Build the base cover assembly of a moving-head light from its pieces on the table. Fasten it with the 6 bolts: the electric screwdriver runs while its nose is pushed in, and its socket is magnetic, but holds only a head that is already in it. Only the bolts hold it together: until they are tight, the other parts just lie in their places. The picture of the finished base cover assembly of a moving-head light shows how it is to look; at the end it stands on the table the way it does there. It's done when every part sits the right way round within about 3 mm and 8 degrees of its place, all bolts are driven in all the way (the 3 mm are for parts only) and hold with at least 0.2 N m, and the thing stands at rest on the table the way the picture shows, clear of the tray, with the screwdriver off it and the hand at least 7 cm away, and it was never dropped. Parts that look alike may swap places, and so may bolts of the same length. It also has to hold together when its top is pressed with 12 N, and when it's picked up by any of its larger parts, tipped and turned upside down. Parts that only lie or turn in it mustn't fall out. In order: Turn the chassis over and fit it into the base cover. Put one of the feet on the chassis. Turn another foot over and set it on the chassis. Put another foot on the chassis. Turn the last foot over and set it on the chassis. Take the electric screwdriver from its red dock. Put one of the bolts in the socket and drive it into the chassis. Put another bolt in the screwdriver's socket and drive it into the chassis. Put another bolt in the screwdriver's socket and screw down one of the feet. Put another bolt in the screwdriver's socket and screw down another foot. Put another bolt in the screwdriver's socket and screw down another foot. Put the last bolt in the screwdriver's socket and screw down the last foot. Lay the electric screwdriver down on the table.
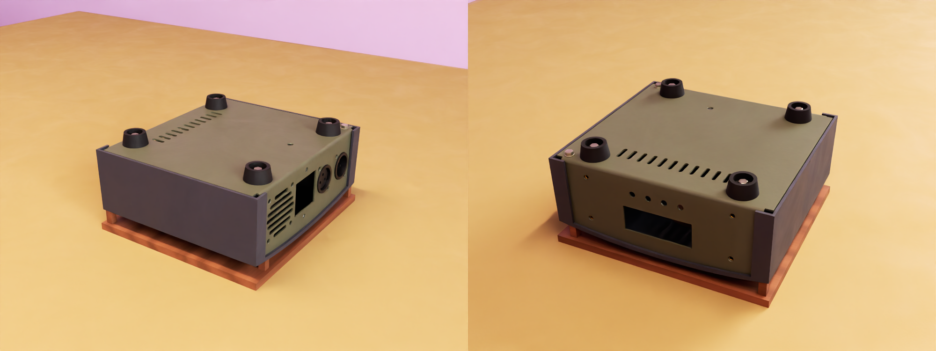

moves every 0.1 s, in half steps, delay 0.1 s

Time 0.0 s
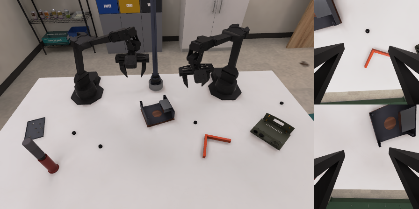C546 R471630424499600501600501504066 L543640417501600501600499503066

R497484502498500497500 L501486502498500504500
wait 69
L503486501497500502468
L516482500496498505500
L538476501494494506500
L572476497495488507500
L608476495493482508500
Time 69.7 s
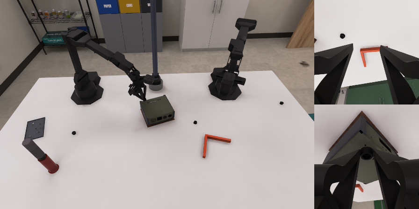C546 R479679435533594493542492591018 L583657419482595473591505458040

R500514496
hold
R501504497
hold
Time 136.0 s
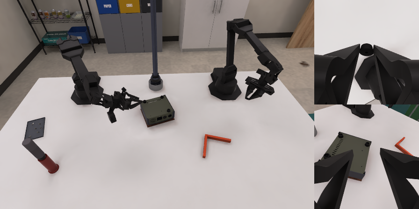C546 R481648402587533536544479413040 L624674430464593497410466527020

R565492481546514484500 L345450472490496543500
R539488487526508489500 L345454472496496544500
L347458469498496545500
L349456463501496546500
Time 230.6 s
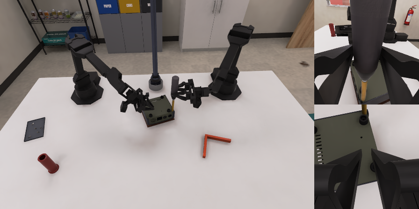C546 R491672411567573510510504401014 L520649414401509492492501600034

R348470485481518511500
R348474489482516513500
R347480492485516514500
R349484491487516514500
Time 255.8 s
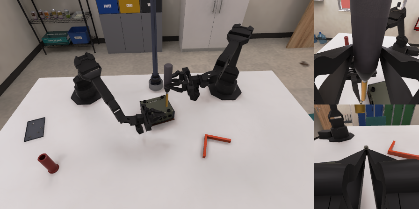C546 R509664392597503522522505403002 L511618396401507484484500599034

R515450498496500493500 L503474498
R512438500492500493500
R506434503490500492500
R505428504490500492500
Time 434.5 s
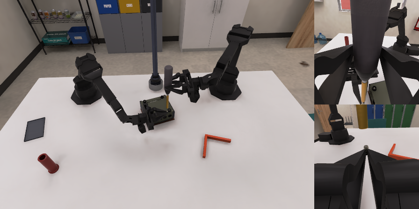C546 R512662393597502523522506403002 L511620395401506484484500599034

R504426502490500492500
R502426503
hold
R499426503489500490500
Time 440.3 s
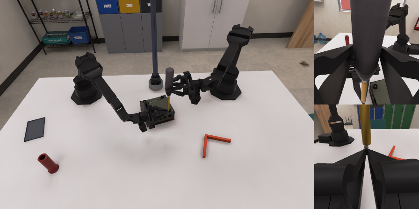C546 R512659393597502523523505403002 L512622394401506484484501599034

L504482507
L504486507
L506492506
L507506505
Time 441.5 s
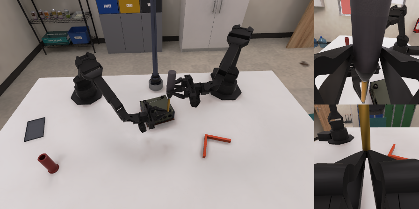C546 R512661393597504523523504403002 L514626395401502484484502599034

R501428502 L500508496
L496500498
L491476496
L487460494
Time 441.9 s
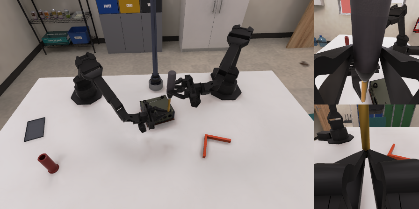C546 R512661393597504523522504403003 L514627395401502484484501599034

L488458495
hold
hold
hold
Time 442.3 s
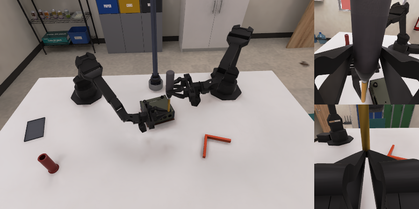C546 R512660392598503522522505403002 L513625394401506484484500599034

hold
hold
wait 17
R500436507491498489515
R501438506492498491512
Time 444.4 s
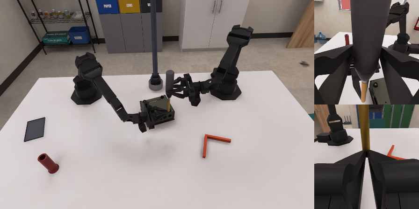C546 R512660392598503522522505402002 L513625394401506484484500599034

R500440504492500491500
R498450501493500492500 L499464503
R494460501496502493500 L501458506492500507500
R483458503494500494500 L502452520492502507500
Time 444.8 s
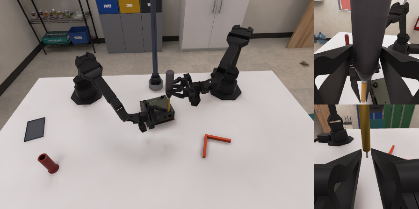C546 R512660392598502522522505403014 L513625394401506484484500599034

R471452505493500495500 L501446541491506508500
R459448521490500499500 L495448575491512508500
R455446545490498506500 L487450609491520508500
R457456581487496514500 L480454637492526507500
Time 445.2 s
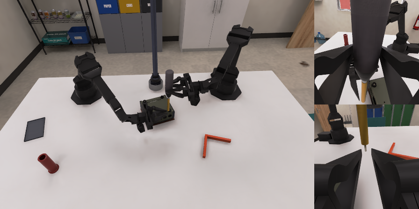C546 R510662393598504522522506403014 L512625396401506486486500599034

R461474611488494523500 L478460652493530508500
R467492633487490529500 L475472659494532506500
R468506644486488531500 L476484660494532506500
R468518644485488530500 L476494658494530506500
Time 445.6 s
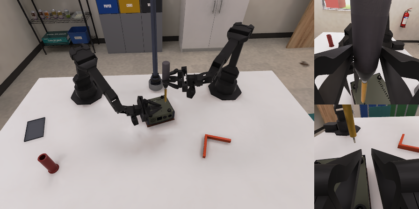C546 R503664406595517524524507403014 L508626416400507500500501600034

R468526639484488528500 L478502649495530507500
R470526624485490525500 L480516625499526505500
R475522605484490521500 L484528595501520502500
R485508574486492513500 L490528559501512502500
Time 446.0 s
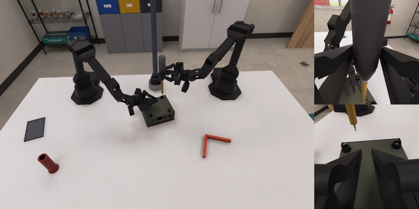C546 R499673427589536529529507404014 L503632437402509515515501599034

R491492544 L497524530
R497480523 L499520510
L501512502502502503500
L501504502
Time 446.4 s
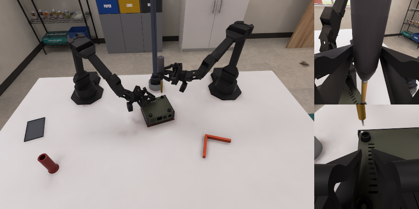C546 R496678437584544531532506405014 L501638444403510520520501598034

hold
L502492499
hold
hold
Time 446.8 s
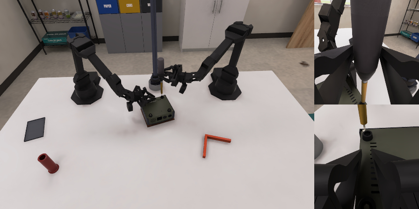C546 R496678437584545531532506405014 L501640444403510521521501598034

hold
hold
hold
hold
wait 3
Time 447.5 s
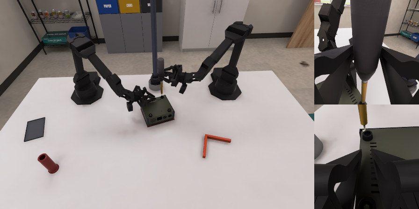C546 R496678437584545531532506405014 L501641444403510521521500598034

hold
hold
hold
hold
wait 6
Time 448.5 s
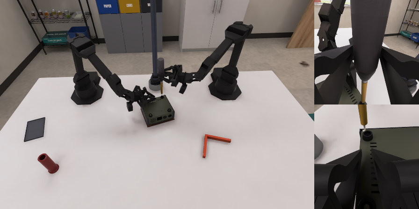C546 R496678437584545531532506405014 L501641444403510521521500598034

hold
hold
hold
hold
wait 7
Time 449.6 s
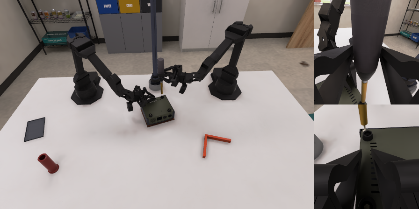C546 R496678437584545531532506405014 L501641444403510521521500598034

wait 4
L502488496
L504494495
L503498494
L503502494
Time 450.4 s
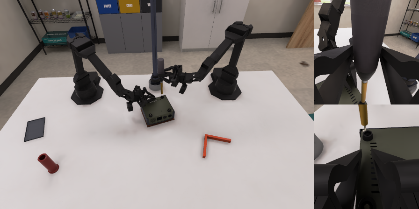C546 R496678437584545531532506405014 L502641444403510521521501598034

L504500495
L502494496
hold
hold
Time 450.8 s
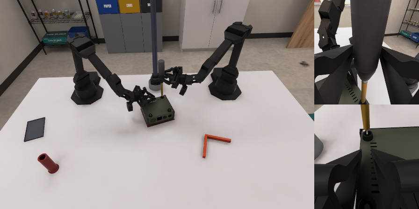C546 R496678437584545531532506405014 L502643443403510521521500598034

hold
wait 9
L499488498
L499490498
hold
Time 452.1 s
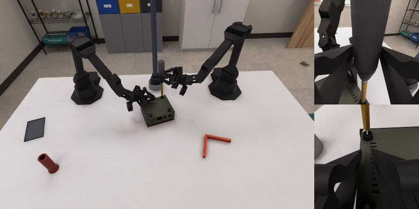C546 R496678437584545531532506405014 L502643443403510521521500598034

L500490500
L502490499
L503490498
L503490498
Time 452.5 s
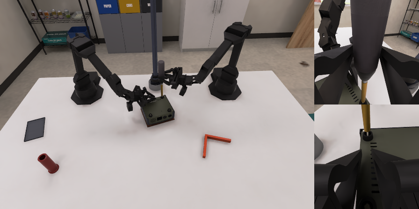C546 R496678437584545531532506405014 L502644443403510521521501598034

hold
hold
hold
hold
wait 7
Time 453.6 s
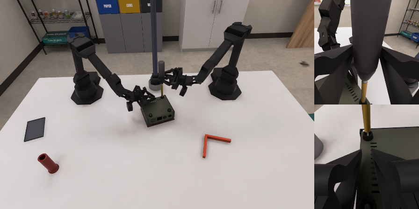C546 R496678437584545531532506405014 L502645443403510521521500598034

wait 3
L500488500
L498490501
L498492501
hold
L499494503
L501494502
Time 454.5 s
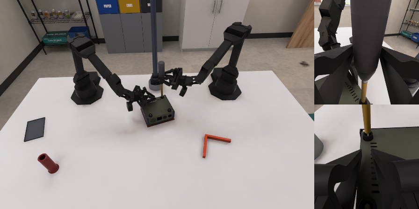C546 R496678437584545531532506405014 L502645443403510521521500598034

L503494501
L503492501
L502490499
hold
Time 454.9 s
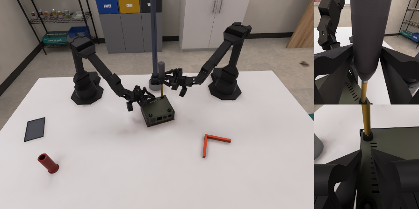C546 R496678437584545531532506405014 L502646443403510521521501598034

hold
hold
hold
hold
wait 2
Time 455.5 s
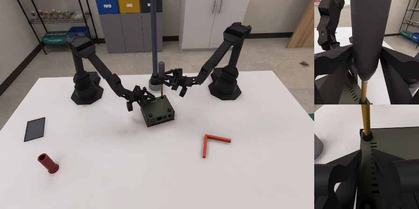C546 R496678437584545531532506405014 L502646443403510521521501598034

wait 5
L500490496
L499492494
L504504495
L511516498
L510520497
L503518494
hold
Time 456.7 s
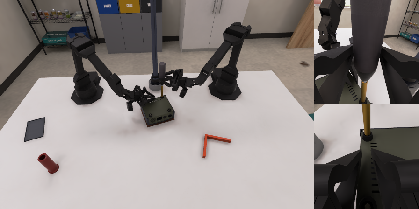C546 R496678437584545531532506405014 L503647442403508521521501598034

hold
hold
L498512497
hold
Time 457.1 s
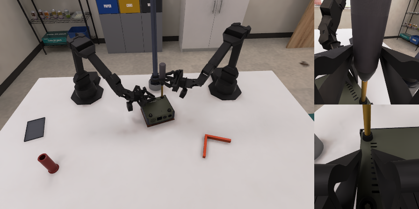C546 R496678437584545531532506405014 L503647442402507521521499598034

hold
hold
hold
hold
